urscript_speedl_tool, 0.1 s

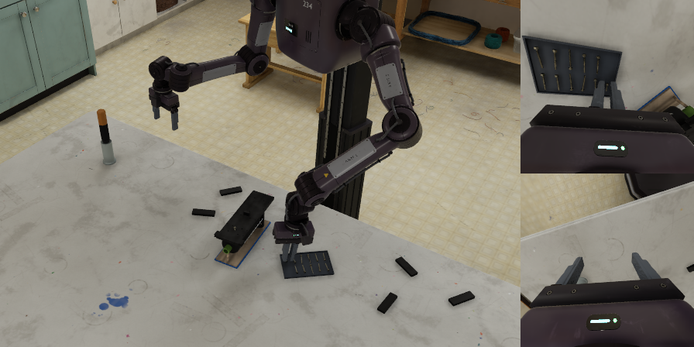R -320 1179 1839, -1 100 0, 72 1 -70, 90. L 98 1302 1295, -13 99 -2, -97 -13 -20, 10. Base. Camera 1332, 1 61 79, 100 -1 0

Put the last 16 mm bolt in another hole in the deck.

speedl(in_tool([0.000, 0.000, 0.000, 0.00, 0.00, 0.00]), a=5) # right
rq_move(46) # right
speedl(in_tool([0.005, -0.001, 0.027, 0.00, 0.00, 0.00]), a=5) # left
rq_move(232) # left
set_base([0.000, 0.000, 0.00])
